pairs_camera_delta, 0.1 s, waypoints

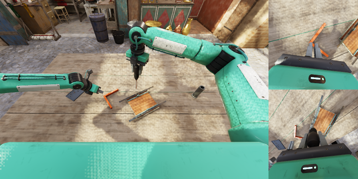R 15 -107 554, -1 62 78, 86 40 -31, 37. L -246 16 688, 32 30 90, 88 25 -40, 8. Base. Head 0 52. Camera 642, 0 -61 -79

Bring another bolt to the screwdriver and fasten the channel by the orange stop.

R: position x=+1 y=-1 z=+1 rotation rx=+0.5 ry=+0.4 rz=-0.4 grip=-9 | L: position x=-93 y=-21 z=+29 rotation rx=-10.6 ry=-10.8 rz=-5.8 grip=+1 | base forward=+0 left=+1 turn_left=+0.0 | head pan=+1.0 tilt=+0.0
